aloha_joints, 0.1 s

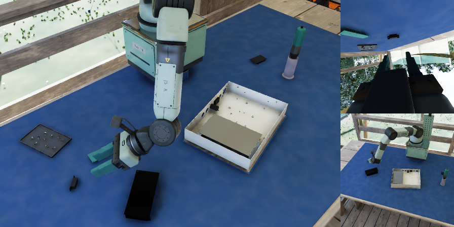R joints 33 67 -8 85 -69 56 -34, 302 -518 100, -51 -68 -53, 80 -60 0, 46. Camera 876 -760 830, -55 49 -68, 67 74 0
[0.583, 1.175, -0.148, 1.490, -1.197, 0.969, -0.599, 0.49]

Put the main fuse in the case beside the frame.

[0.638, 1.283, -0.160, 1.364, -1.154, 0.994, -0.607, 0.49]
